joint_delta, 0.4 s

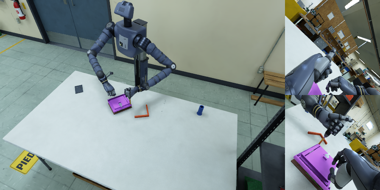R joints 58 3 -83 75 74 -39 -22, 468 206 872, 4 21 -98, 9 97 22, 1, tips 18 35 107, 18 59 108, 6 43 74, -10 40 66, -21 39 60. L joints -38 43 7 115 19 18 110, 427 300 980, 57 -82 5, -82 -57 -2, 0, tips 65 -95 80, 22 -32 66, 5 -29 63, -12 -30 64, -28 -40 72. Torso joints 743. Base. Camera 1104 1195 2042, -51 -49 -71, -69 72 0

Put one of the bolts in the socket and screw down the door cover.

R488582522526562482413503t500498500i500502500m500500500r500500500l500500500 L505499490485499510499500t498499500i500497496m501496495r500499496l500500498 B500500500
